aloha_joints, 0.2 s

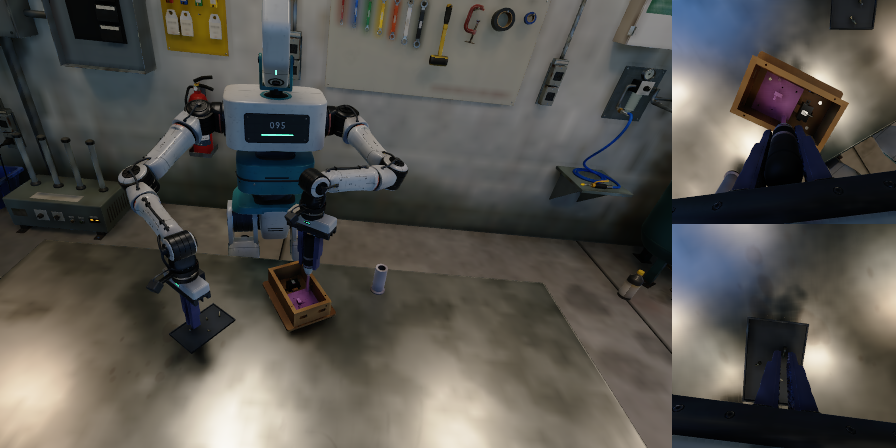R joints 66 32 -72 66 70 -86 -100, 566 -250 31, 0 0 -100, -75 -66 0, 10. L joints 78 20 -75 86 78 -100 26, 488 72 154, 0 0 -100, -61 -79 0, 34. Torso joints 355. Base. Camera 1312 -71 855, -80 20 -56, 19 98 9
[1.366, 0.347, -1.307, 1.506, 1.368, -1.754, 0.456, 0.27, 1.155, 0.564, -1.253, 1.160, 1.214, -1.507, -1.744, 0.08, 0.355, 0.000, 0.000, 0.000]

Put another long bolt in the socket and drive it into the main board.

[1.356, 0.351, -1.310, 1.508, 1.361, -1.738, 0.452, 0.19, 1.156, 0.561, -1.254, 1.154, 1.214, -1.507, -1.747, 0.08, 0.354, 0.000, 0.000, 0.000]
